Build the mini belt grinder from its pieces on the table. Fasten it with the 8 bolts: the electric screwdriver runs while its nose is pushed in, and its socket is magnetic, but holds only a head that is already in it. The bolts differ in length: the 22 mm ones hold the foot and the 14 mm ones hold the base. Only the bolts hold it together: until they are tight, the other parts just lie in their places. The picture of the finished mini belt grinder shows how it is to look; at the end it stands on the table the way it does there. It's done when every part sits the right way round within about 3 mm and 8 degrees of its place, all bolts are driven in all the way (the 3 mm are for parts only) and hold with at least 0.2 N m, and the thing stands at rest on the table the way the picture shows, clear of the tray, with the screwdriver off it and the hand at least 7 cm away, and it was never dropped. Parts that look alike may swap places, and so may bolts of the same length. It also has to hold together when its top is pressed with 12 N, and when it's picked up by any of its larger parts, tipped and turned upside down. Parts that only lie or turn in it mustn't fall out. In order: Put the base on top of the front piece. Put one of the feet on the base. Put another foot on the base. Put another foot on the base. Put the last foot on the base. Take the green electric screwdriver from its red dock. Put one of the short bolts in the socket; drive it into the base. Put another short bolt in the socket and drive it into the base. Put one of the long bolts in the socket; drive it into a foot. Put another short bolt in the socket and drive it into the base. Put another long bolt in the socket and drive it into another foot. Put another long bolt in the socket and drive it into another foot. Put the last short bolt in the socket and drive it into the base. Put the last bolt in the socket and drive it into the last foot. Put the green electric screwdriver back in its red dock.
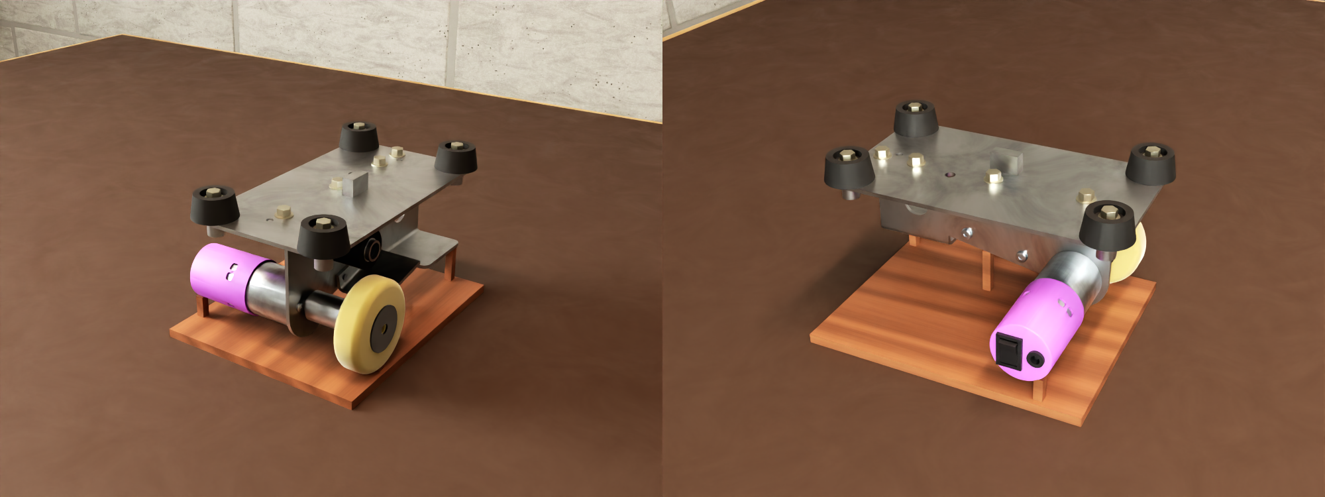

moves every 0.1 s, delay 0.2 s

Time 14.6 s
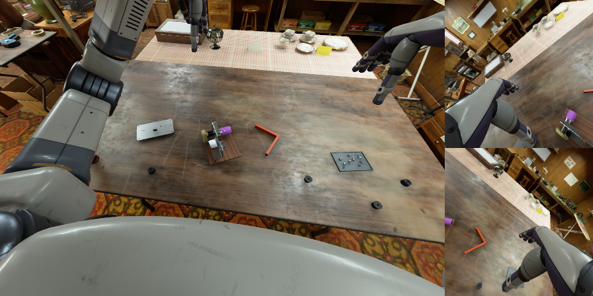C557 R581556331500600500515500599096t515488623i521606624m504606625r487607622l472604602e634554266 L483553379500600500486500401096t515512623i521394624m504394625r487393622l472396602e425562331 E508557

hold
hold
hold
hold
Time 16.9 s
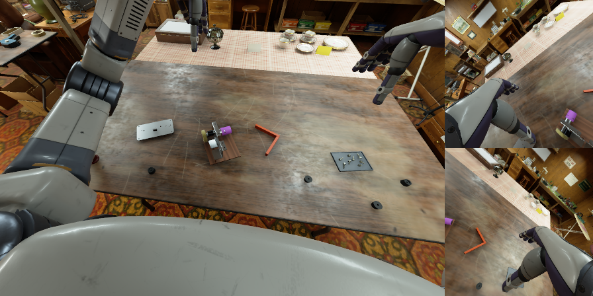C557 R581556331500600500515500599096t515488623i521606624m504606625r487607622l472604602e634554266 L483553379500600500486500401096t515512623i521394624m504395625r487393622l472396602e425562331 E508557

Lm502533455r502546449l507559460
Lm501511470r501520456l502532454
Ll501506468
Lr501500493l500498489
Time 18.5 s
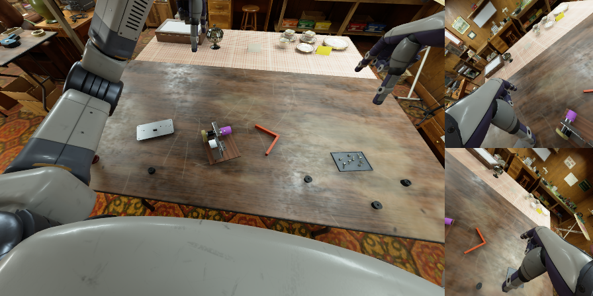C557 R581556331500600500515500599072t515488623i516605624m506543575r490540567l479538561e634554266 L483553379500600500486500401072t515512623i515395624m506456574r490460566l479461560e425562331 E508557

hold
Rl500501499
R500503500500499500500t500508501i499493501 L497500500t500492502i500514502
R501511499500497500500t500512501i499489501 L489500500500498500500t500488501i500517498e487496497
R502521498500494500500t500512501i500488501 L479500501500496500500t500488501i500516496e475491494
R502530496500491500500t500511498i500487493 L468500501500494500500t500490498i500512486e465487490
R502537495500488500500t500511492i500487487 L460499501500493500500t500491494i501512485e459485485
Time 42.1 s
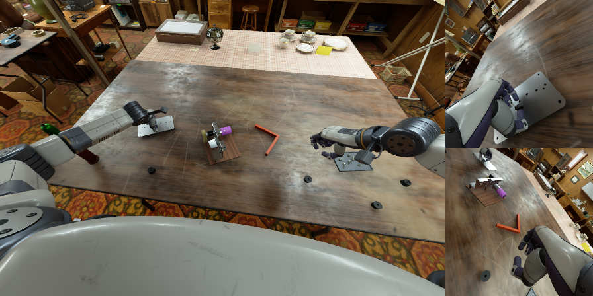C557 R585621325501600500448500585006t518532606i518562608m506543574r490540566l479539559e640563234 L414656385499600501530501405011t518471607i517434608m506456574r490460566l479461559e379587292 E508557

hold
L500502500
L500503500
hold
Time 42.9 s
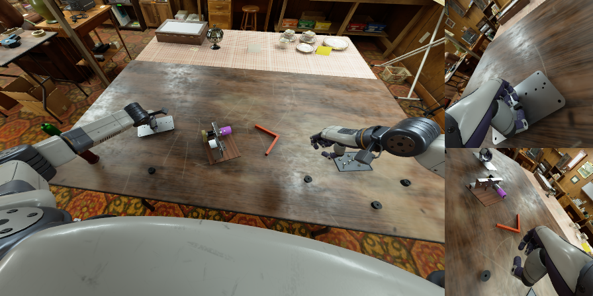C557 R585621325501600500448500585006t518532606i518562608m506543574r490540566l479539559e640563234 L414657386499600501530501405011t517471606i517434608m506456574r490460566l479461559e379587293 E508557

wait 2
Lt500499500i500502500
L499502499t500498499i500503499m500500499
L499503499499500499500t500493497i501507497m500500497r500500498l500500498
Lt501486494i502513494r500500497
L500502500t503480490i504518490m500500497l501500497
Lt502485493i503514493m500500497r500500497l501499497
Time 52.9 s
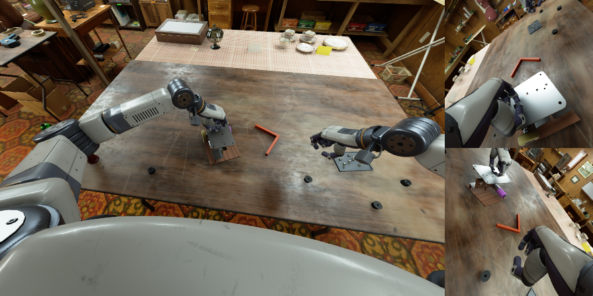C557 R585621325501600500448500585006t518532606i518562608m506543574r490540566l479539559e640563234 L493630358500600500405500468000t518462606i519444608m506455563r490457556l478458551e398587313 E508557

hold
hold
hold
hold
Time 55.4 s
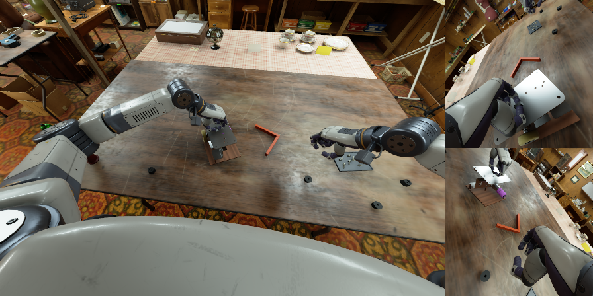C557 R585621325501600500448500585006t518532606i518562608m506543574r490540566l479539559e640563234 L493630358500600500405500468000t519463606i519444607m506455563r490457556l478458551e398587313 E508557

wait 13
L501501500
L502505499500501500500i505519482
L502507499
L501506500
L501504500i505518483
hold
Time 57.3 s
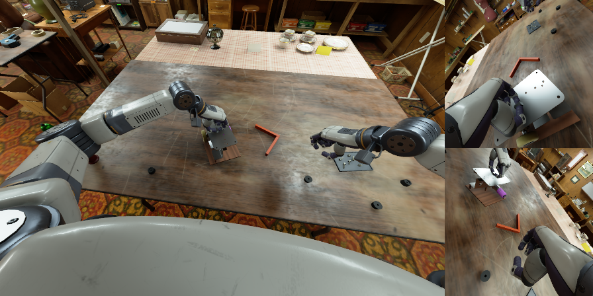C557 R585621325501600500448500585006t518532606i518562608m506543574r490540566l479539559e640563234 L494632358500600500405500469000t518463607i519444607m506455563r490457556l478458551e399588312 E508557

hold
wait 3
L500500500
L500501500
L500502500
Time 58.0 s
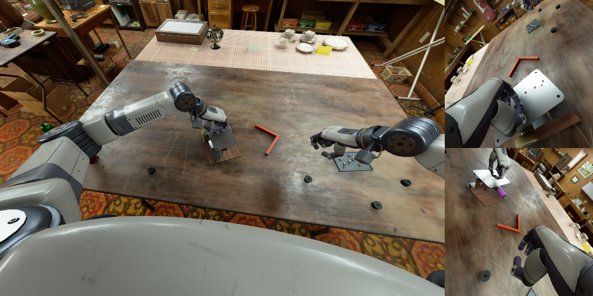C557 R585621325501600500448500585006t518532606i518562608m506543574r490540566l479539559e640563234 L494634358500600500405499469000t519463607i519444607m506455563r490457556l478458551e399589312 E508557

L500502500
L500501500
L500501500
L500501500
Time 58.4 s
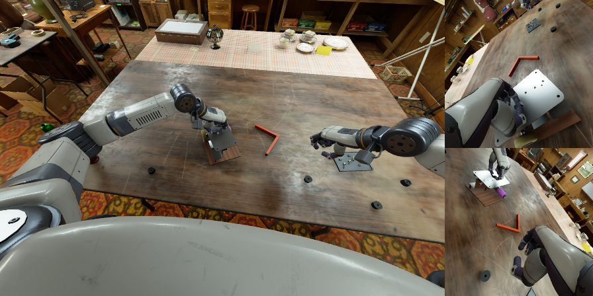C557 R585621325501600500448500585006t518532606i518562608m506543574r490540566l479539559e640563234 L494635358500600500405499469000t519463607i519444607m506455563r490457556l478458551e399589312 E508557

L500501500t501482489
L500502500
L500499500
hold
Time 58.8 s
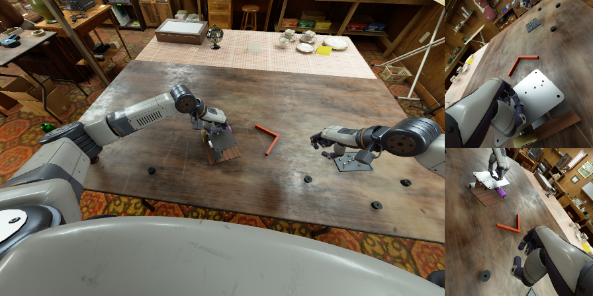C557 R585621325501600500448500585006t518532606i518562608m506543574r490540566l479539559e640563234 L494635358500600500405500469000t519463606i519444607m506455563r490457556l478458551e400589312 E508557

hold
hold
hold
hold
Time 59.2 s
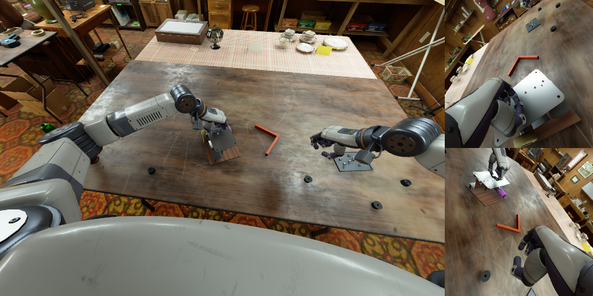C557 R585621325501600500448500585006t518532606i518562608m506543574r490540566l479539559e640563234 L494635358500600500405499469000t518463606i519444607m506455563r490457556l478458551e399589312 E508557

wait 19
L500499499
L500499498
L500499497
hold
L499499500
L498499502
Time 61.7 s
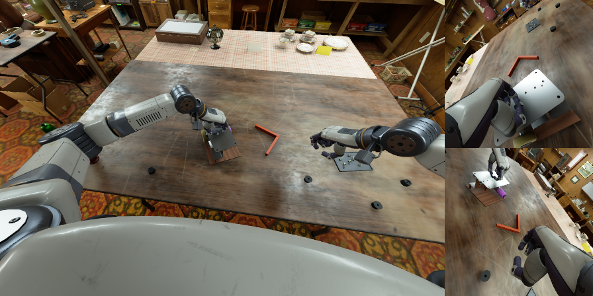C557 R585621325501600500448500585006t518532606i518562608m506543574r490540566l479539559e640563234 L494635357500600500405500469000t518463606i519444607m506455563r490457556l478458551e399590312 E508557

hold
hold
L500499499
L500499498
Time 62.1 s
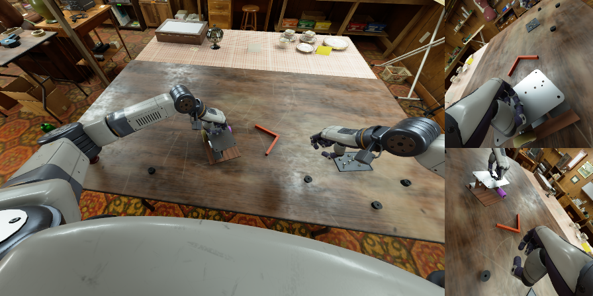C557 R585621325501600500448500585006t518532606i518562608m506543574r490540566l479539559e640563234 L493635358500600500405500469000t518463607i519444607m506455563r490457556l478458551e399589312 E508557

hold
hold
L499498500t500482489
L499498501
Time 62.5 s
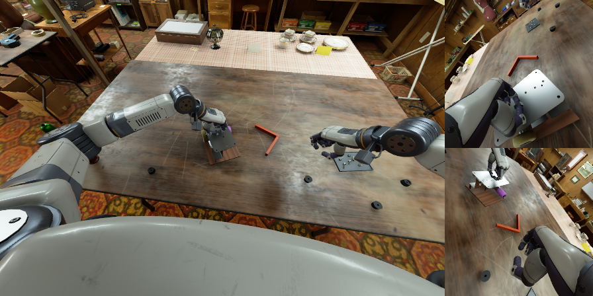C557 R585621325501600500448500585006t518532606i518562608m506543574r490540566l479539559e640563234 L493635357500600500405499469000t518463607i519444607m506455563r490457556l478458551e399589312 E508557

hold
hold
hold
L500499499i505519483
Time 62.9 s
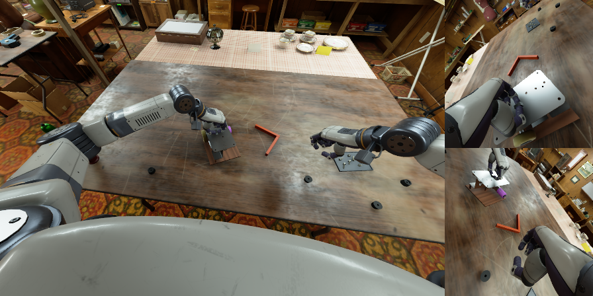C557 R585621325501600500448500585006t518532606i518562608m506543574r490540566l479539559e640563234 L493635358500600500405499469000t518463607i519444607m506455563r490457556l478458551e399589312 E508557

L500499498
hold
L499499500
hold
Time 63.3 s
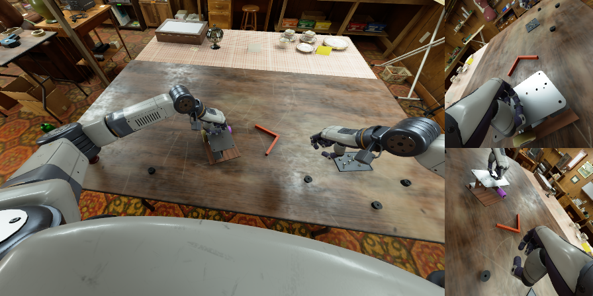C557 R585621325501600500448500585006t518532606i518562608m506543574r490540566l479539559e640563234 L493635357500600500405500469000t517463607i519444607m506455563r490457556l478458551e399589312 E508557

L499499501
L499499500
L498498499
hold
L499499498
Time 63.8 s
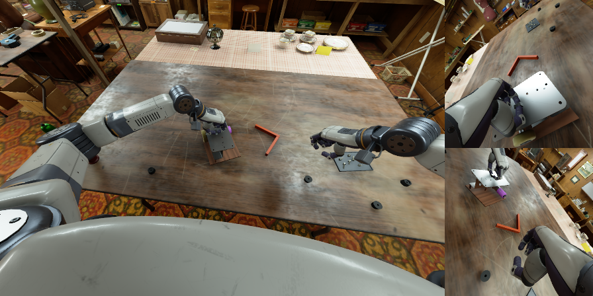C557 R585621325501600500448500585006t518532606i518562608m506543574r490540566l479539559e640563234 L493635357500600500405500469000t517463607i519444607m506455563r490457556l478458551e398589311 E508557

hold
L500499500
L500499501
L499499501
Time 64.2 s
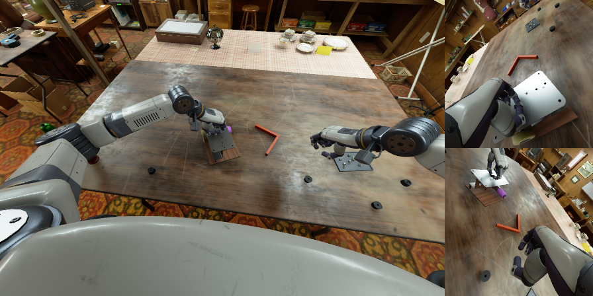C557 R585621325501600500448500585006t518532606i518562608m506543574r490540566l479539559e640563234 L492635357500600500405499469000t518463607i519444607m506455563r490457556l478458551e398589311 E508557

hold
L499499499
L500499498
hold
L500498498
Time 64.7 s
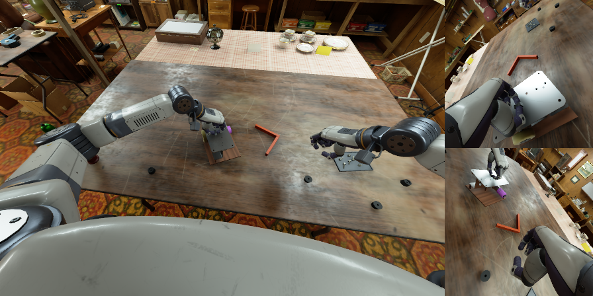C557 R585621325501600500448500585006t518532606i518562608m506543574r490540566l479539559e640563234 L492635357500600500405499469000t518463607i519444607m506455563r490457556l478458551e398589311 E508557

L500498499
L500499500
hold
L500500501
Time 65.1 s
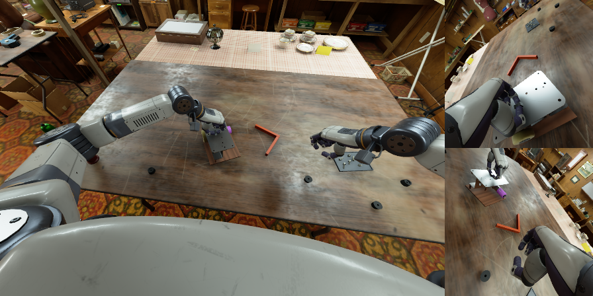C557 R585621325501600500448500585006t518532606i518562608m506543574r490540566l479539559e640563234 L492635357500600500405499469000t517463607i519444607m506455563r490457556l478458551e398589311 E508557

L500501500
hold
hold
hold
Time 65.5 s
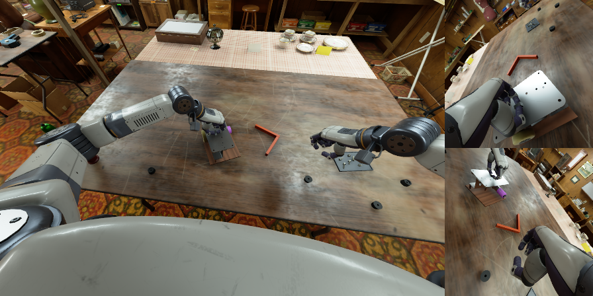C557 R585621325501600500448500585006t518532606i518562608m506543574r490540566l479539559e640563234 L492636357500600500405500469000t517463607i519444607m506455563r490457556l478458551e398589311 E508557

hold
hold
Lt501481488
hold
hold
hold
hold
hold
hold
hold
hold
hold
Li504518484
hold
hold
Li504518484
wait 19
Li504518485
hold
hold
L500500500t501488493i503512491
Lt500498499i500502499
Lt500502500i500498500
Lt500503500
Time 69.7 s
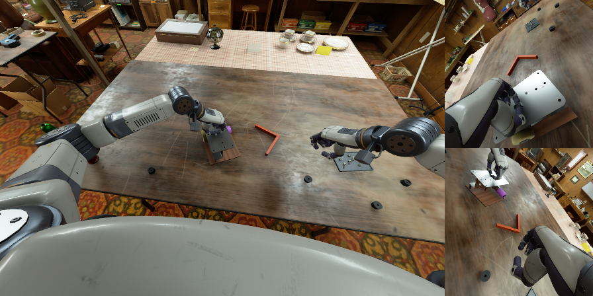C557 R585621325501600500448500585006t518532606i518562608m506543574r490540566l479539559e640563234 L492636357500600500405500469000t517463607i519444607m506455563r490457556l478458551e398590311 E508557

Lt500502500i500498500
hold
Lt500508501i499491500m500501503r500501502l500501501
Lt500508501m500500506r500504504l500500503
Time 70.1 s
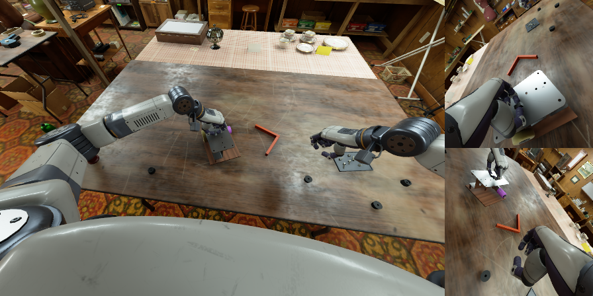C557 R585621325501600500448500585006t518532606i518562608m506543574r490540566l479539559e640563234 L492636357500600500405500469002t517466607i519442607m506455563r490457556l478458551e398590311 E508557

Lt500507501i499492501m500500506r500501505l500501503
Lt500503499m500500506r500501503l501502506
Lm500501505r500499505
Lm500501505l500500503
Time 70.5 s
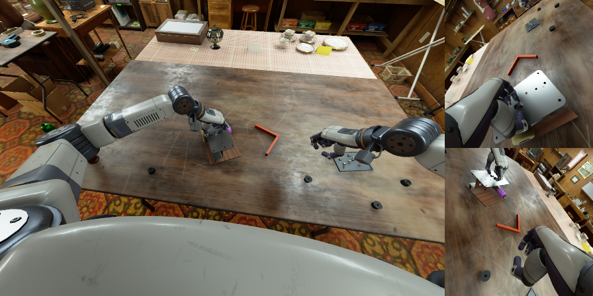C557 R585621325501600500448500585006t518532606i518562608m506543574r490540566l479539559e640563234 L492636357500600500405500469014t517473608i518433607m506456569r490459560l478459554e398590311 E508557

Ll500500502
Lr500500502
hold
L500497500r500501501
L500493500r500501501l500501501
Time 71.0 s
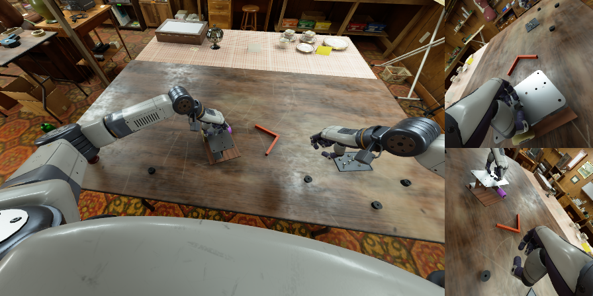C557 R585621325501600500448500585006t518532606i518562608m506543574r490540566l479539559e640563234 L492636357500600500405500469014t517474607i518433608m506457574r490459565l478460559e398590311 E508557

L500488500
L500484500
L501482500
L498480499
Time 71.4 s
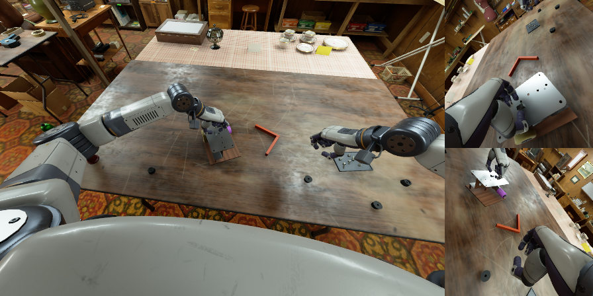C557 R585621325501600500448500585006t518532606i518562608m506543574r490540566l479539559e640563234 L492632357500600500405500469014t517474607i518433608m506457574r490460566l478461560e398589311 E508557

L489479497
L478479495
L469483493
L465488491
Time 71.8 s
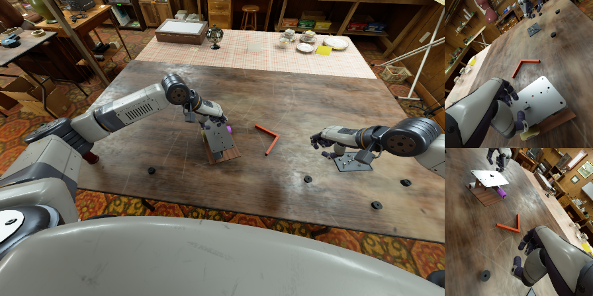C557 R585621325501600500448500585006t518532606i518562608m506543574r490540566l479539559e640563234 L489624356500600500405500469014t517474606i518433608m506457574r490460566l478461560e396585312 E508557

L466493491
L471494493
L476495494
L480495495
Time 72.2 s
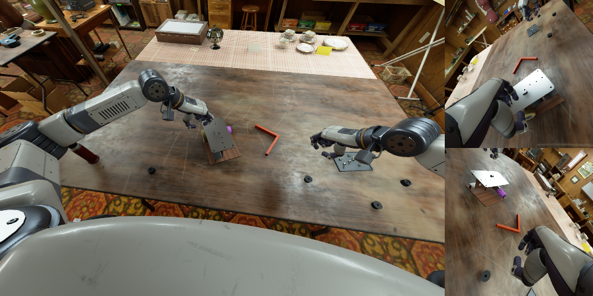C557 R585621325501600500448500585006t518532606i518562608m506543574r490540566l479539559e640563234 L476619353500600500405500469014t517474606i518433608m506457574r490460566l478461560e385581305 E508557

L484497495
L488497497
hold
hold
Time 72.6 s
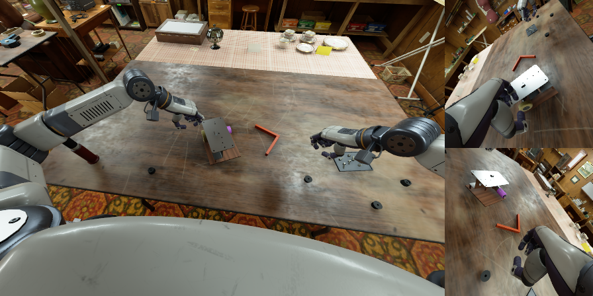C557 R585621325501600500448500585006t518532606i518562608m506543574r490540566l479539559e640563234 L468618351500600500405500469014t517474606i518433608m506457574r490460566l478461560e379578299 E508557

hold
L500500500
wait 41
Lt500501502i499498503
Lt501507510i498490512
Lt502521517i497476517
Lt501531515i498468512
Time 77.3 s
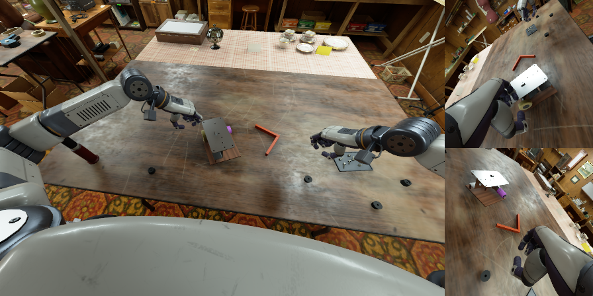C557 R585621325501600500448500585006t518532606i518562608m506543574r490540566l479539559e640563234 L467617351500600500405500469015t517474607i517432608m506457574r490460566l478461560e378577298 E508557

Lt498529507i500474504
Lt497519500
Lt497509498i501495499
hold
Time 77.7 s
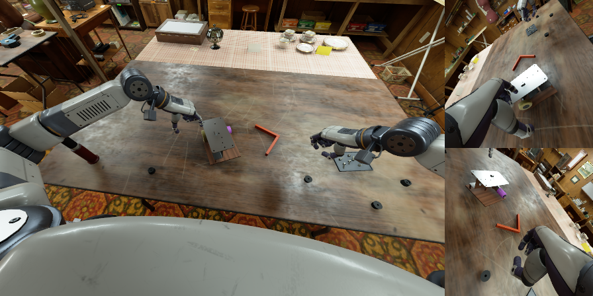C557 R585621325501600500448500585006t518532606i518562608m506543574r490540566l479539559e640563234 L467617351500600500405500469060t518503625i514399625m506457574r490460566l478461560e378577298 E508557

hold
Ri500501500
Rt500495506i498506508
Rt500484515i497521516
